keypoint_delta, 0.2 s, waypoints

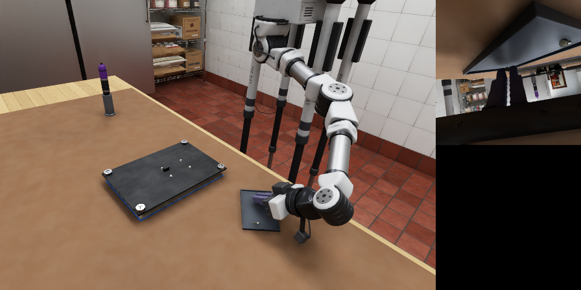R 144 505 546, -54 54 65, -77 0 -64, 6. Base. Camera 529, 3 52 85, 100 -6 0

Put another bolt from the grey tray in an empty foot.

R500490500497500497503500503 B500500500
